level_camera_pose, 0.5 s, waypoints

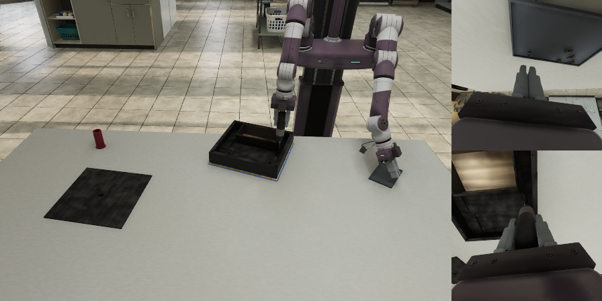R 235 680 1200, 0 100 0, 96 0 -28, 35. L 691 827 1038, 41 83 -38, 68 0 73, 5. Base. Camera 877, 0 56 83, 100 0 0
R559670550500600500596500472035 L673707509541583462568500573005 B500500500

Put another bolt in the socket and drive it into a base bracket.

R559672550500600500596500472025 L673713509541583463566500575008
